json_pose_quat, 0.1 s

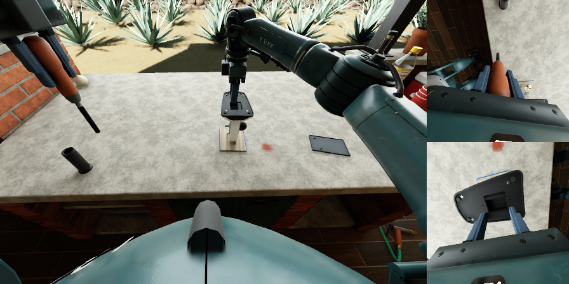R 613 -88 235, 1 0 -100, -100 4 -1, 48. L 426 289 396, 0 0 -100, 94 -35 0, 34. Base. Camera 109 -2 535, 68 -2 -73, -3 -100 0
{"right": {"position": [0.613, -0.088, 0.235], "rotation": [0.002, -0.692, 0.722, -0.003], "gripper": 0.048}, "left": {"position": [0.426, 0.289, 0.396], "rotation": [0.000, -0.821, -0.571, 0.000], "gripper": 0.034}, "base": [0.000, 0.000, 0.000]}

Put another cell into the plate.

{"right": {"position": [0.613, -0.088, 0.229], "gripper": 0.042}, "left": {"position": [0.425, 0.289, 0.397], "gripper": 0.000}}
